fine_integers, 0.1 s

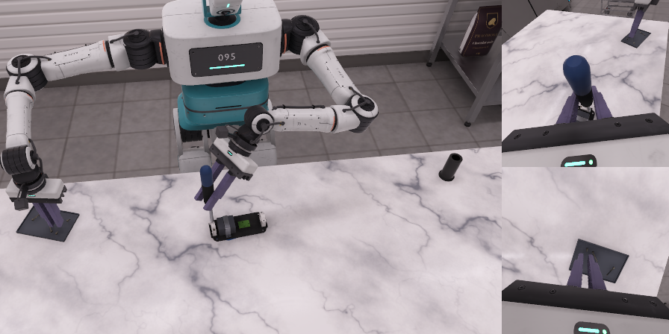R 405 -529 802, 0 0 -100, -19 -98 0, 11. L 476 -108 903, 35 -61 -71, -87 -49 -1, 30. Base. Camera 1164 -101 1821, -65 11 -76, 16 99 0
40492,-52868,80181,31258,-3004,-23,1139,47609,-10796,90289,22453,-13147,9318,3031,0,0,0

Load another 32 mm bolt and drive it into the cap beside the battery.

40474,-52869,80189,31258,-3003,-20,1139,47603,-10894,89791,22462,-13090,9275,0,-15,0,1
